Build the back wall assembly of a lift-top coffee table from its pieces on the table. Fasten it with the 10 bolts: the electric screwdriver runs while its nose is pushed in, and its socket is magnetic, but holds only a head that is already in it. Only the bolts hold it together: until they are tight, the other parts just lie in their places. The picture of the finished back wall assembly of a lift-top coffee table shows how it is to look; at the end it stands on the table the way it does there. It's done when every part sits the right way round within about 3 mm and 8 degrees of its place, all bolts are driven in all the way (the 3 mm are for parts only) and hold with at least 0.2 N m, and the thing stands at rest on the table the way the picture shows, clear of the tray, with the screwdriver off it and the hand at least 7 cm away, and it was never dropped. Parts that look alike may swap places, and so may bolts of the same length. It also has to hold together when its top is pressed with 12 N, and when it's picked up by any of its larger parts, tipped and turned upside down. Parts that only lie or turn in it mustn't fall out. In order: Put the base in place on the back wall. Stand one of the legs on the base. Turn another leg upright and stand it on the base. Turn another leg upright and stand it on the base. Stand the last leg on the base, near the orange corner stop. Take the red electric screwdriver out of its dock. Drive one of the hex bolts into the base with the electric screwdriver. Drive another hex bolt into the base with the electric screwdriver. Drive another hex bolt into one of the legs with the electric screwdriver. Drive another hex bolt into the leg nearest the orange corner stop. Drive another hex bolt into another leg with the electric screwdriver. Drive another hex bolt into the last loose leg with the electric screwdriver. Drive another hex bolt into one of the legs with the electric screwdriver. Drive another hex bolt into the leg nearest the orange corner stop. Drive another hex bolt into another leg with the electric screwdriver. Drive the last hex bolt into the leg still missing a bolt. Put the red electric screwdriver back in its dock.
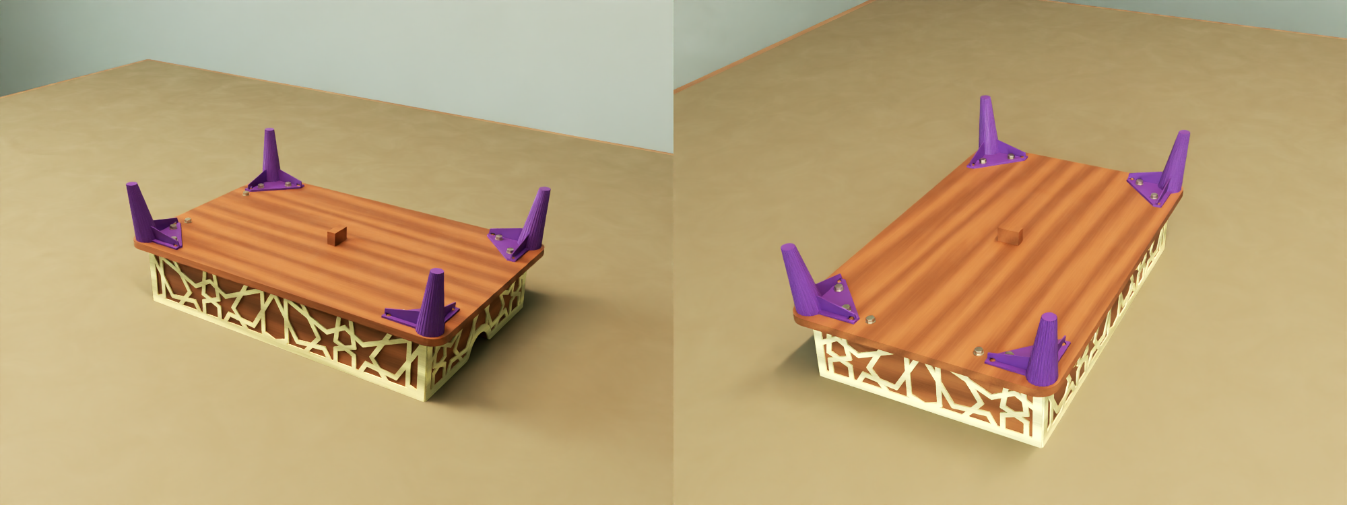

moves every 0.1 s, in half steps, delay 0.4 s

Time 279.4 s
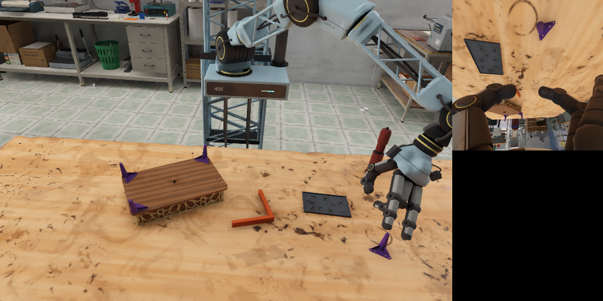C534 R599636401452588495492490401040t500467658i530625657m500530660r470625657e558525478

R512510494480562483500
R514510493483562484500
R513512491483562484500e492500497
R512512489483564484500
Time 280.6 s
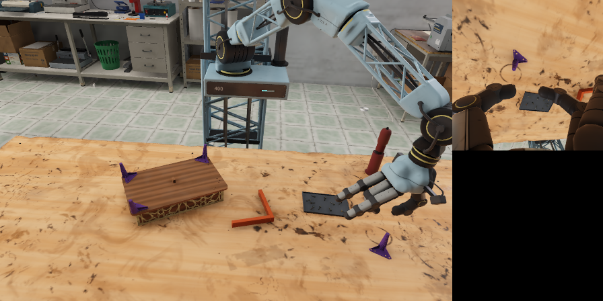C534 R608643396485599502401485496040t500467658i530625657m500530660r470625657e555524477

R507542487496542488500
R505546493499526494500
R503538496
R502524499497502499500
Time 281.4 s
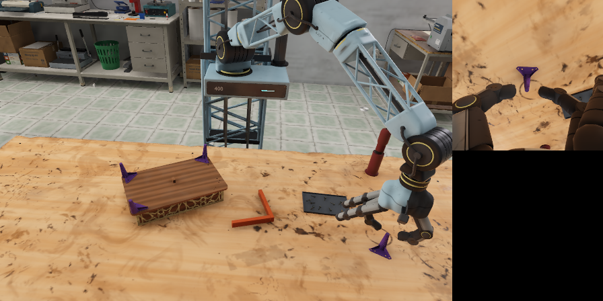C534 R612658390500600501417500556040t500467658i530625657m500530660r470625657e556531474

hold
hold
hold
hold
hold
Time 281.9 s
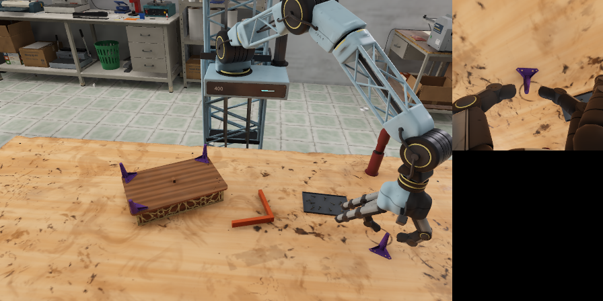C534 R612658391500600500417500556040t500467658i530625657m500530660r470625657e556531474

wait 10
R500500500t500504500m500497500
R501504502t500506500m500495500
R503508505
R505514509m500496500
R506520511502498499500t500503500
R506524511t500499500i500498502m500498499r500498502
R505524506t500501499i500493506m500495498r500493506
R505522504t500501499r500493506
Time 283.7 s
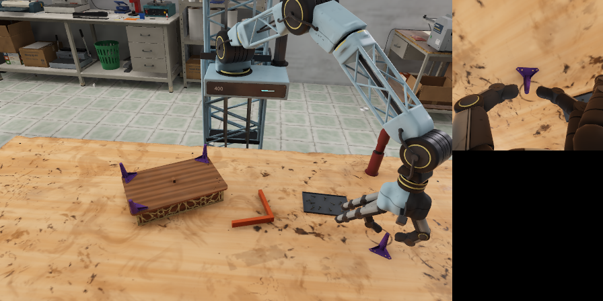C534 R612660391500600500417500556030t500472657i530625657m500526660r470625657e556531474

R500520500t500502499i500492506m500496499r500493506
R497514499t500501501i500505496m500503502r500505496
R498508501
Rm500503502
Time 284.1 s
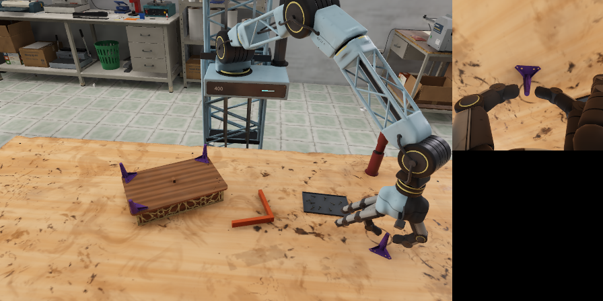C534 R614664393501600501416500555026t500473657i530621660m500522659r470621660e557533473

hold
hold
Rt500504500m500497500
Rt500506500m500495500
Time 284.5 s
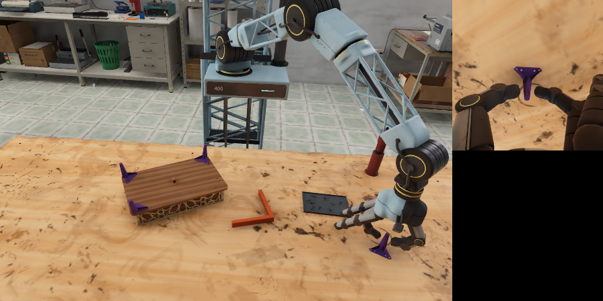C534 R614667393501600500416500555026t500474658i530624658m500523660r470623659e558535473

Rm500495500
Rt500504500m500495500
Rt500503500m500495500
Rt500503500m500495500
Rt500503500m500495500
Rt500499499m500499499
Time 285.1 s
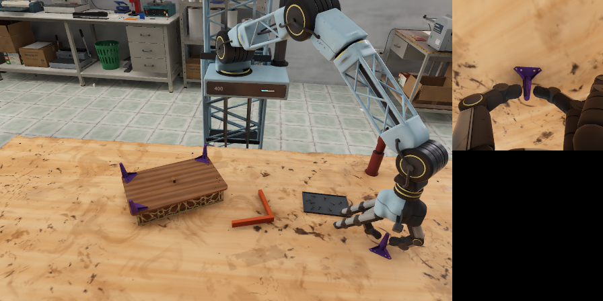C534 R614667393501600500416500555018t500478658i530625657m500519660r470624657e558535473

Rt500501498i500499501m500497498r500499501
Rt500502498i500494505m500495497r500495504
Ri500491507m500496498r500492507
Rt500503499i500492507m500496498r500492506
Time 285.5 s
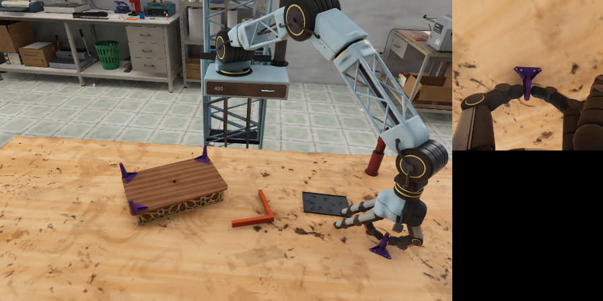C534 R614667393501600500416500555011t500481659i530625657m500515661r470624657e558535473

Ri500492506m500496498r500492506
Ri500492506r500493505
Rr500492505
Ri500494504r500492505
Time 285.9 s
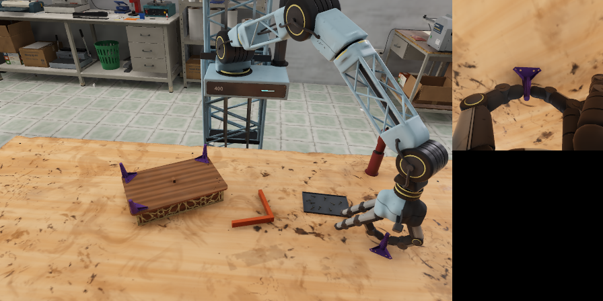C534 R614667393501600500416500555010t500481658i530620661m500514660r470620661e558535473

Rr500493504
Ri500497502r500493504
Ri500497501
Ri500498501r500495502
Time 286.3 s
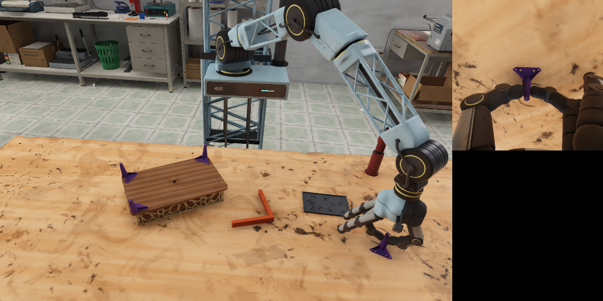C534 R614667393501600500416500555009t500481658i530611668m500514660r470611668e558535473

Ri500498501
Ri500496502
hold
hold
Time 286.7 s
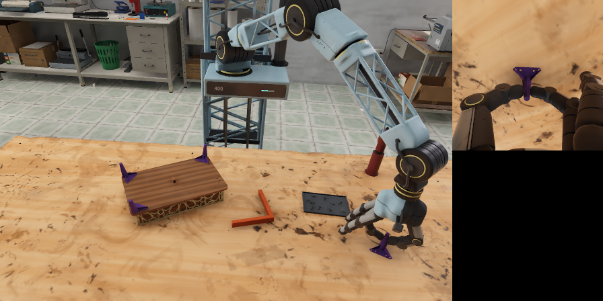C534 R614667393501600500416500555009t500481658i530606671m500514660r470603673e558535473

Rt500503499i500498501
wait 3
Rm500495498
R499498498
R499492498
R500488500
R500486500e494492501
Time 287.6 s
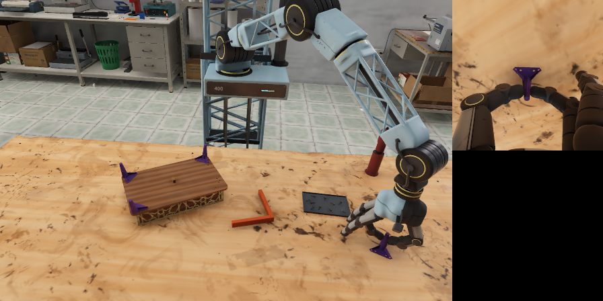C534 R614667393501600500416500555009t500482658i530601674m500514660r470599674e558535473

R498486501
R496482500
R492476502500494500500
R484472499500486500500
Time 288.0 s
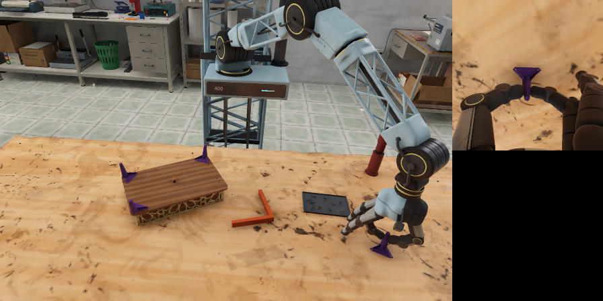C534 R614666393501600500416500555009t500482658i530601674m500514660r470599674e558534473

R474472498500478500500
R469474496502470499500
R464476496502464499500
R461478494502462499500
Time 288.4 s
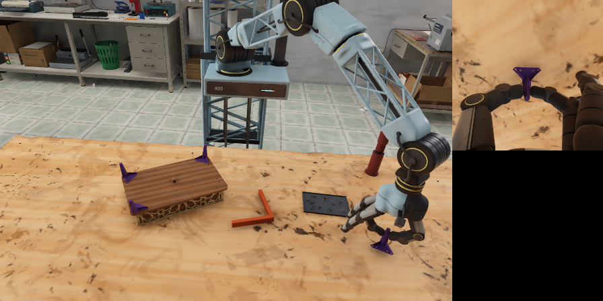C534 R612662393500600500415500552009t500481658i530601674m500514660r470599674e556532473

R460482496502462499500e456486494
R459484499502462499500
R457484500500462500500
R459484499500462500500
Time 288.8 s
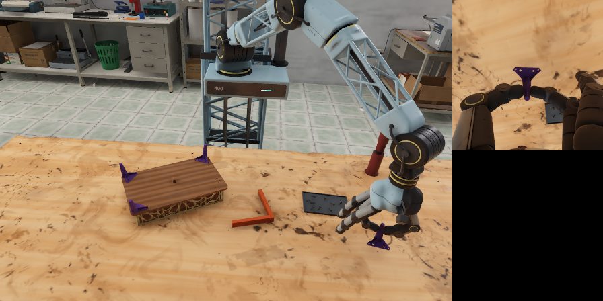C534 R606657392501600501405500532009t500481658i530601674m500514660r470599674e551528473

R460488501502462499500
R459490499502462499500e454490495
R460488501502462499500
R461488503502460499500
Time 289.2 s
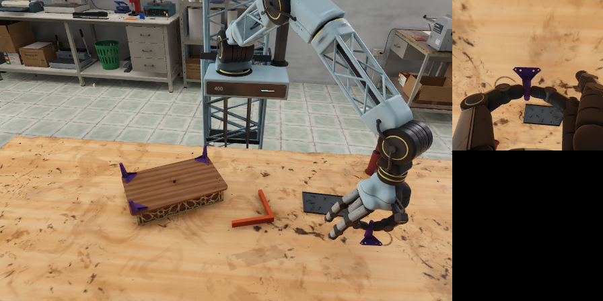C534 R597653392501600501400501505009t500481658i530601674m500514660r470599674e542524472

R461488503502460499500
R462490504499462498500
R462490504499462498500
R462492504500462500500e455492501
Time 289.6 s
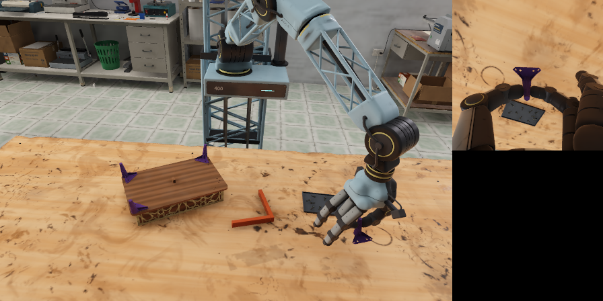C534 R589651392501600502402501478009t500481658i530601674m500514660r470599674e534522472

R462492504502462499500
R462492504502462499500
R463490506501462497500
R465492507499462498500
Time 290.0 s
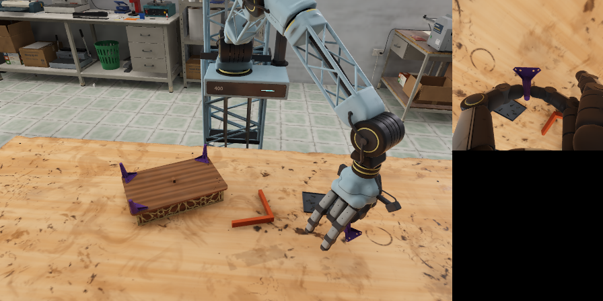C534 R581649393501600502413502451009t500482658i530601674m500514660r470599674e526519472

R462494509499462498500
R464494510502460499500
R464494510502460499500
R464494510499462498500
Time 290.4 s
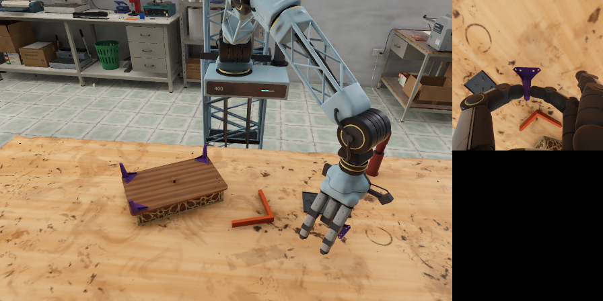C534 R574647394501600502429503429009t500482658i530601674m500514660r470599674e517517472

R464494510499462498500e455494505
R464494510499462498500
R466496509500462500500
R468494512500462500500
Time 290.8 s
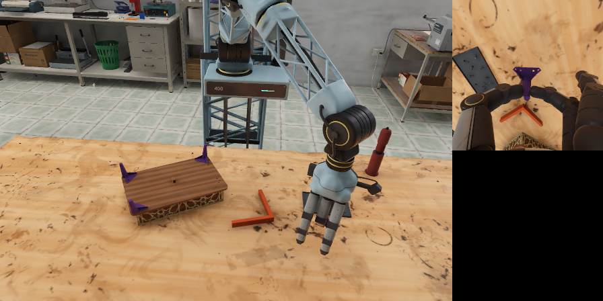C534 R567646396501600503452503412009t500481658i530601674m500514660r470599674e509516473

R468494512499462498500
R465496511501462497500
R465496511501462497500e456502507
R470494511500460500500
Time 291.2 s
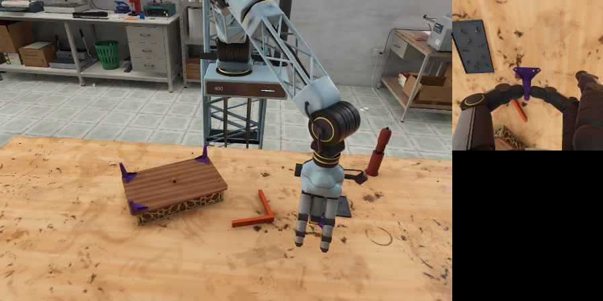C534 R560645398501600502478502403009t500481658i530601674m500514660r470599674e501514474

R469494514500462500500
R469494514499462498500
R467498515499462498500e455500510
R467496515499462498500
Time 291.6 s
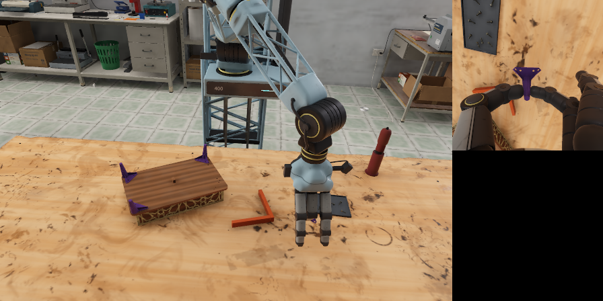C534 R553644400502600502505502400009t500482658i530601674m500514660r470599674e493513476

R469496514499462498500
R471496513499462498500
R472496515500462500500
R470498516500460500500
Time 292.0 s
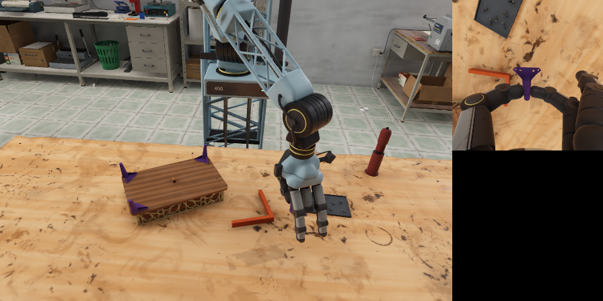C534 R546643403502600502533501406009t500481658i530601674m500514660r470599674e485512479

R473498517499460498500e460502514
R471498518499462498500
R471498518498462501500
R474496516498462501500e463502515
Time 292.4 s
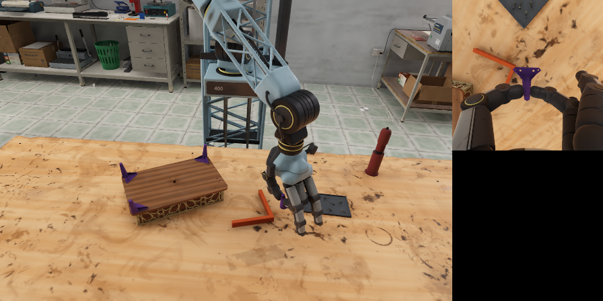C534 R540642406503600502557500418009t500481658i530601674m500514660r470599674e478512481

R473496517499462498500
R473498517499462498500
R474498518499462498500
R476498519498462501500
